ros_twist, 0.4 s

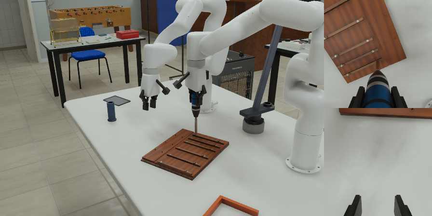R 418 -269 131, 12 6 -99, 90 42 14, 47. L 293 -62 202, -2 0 -100, 0 -100 0, 37. Camera 1018 978 688, -44 -81 -39, -88 48 -3

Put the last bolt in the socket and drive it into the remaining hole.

right_twist: {linear: {x: 0.000, y: 0.000, z: 0.000}, angular: {x: 0.00, y: 0.00, z: 0.00}}
right_gripper: {position: 0.047}
left_twist: {linear: {x: 0.018, y: 0.012, z: 0.002}, angular: {x: -0.07, y: 0.10, z: 0.00}}
left_gripper: {position: 0.027}
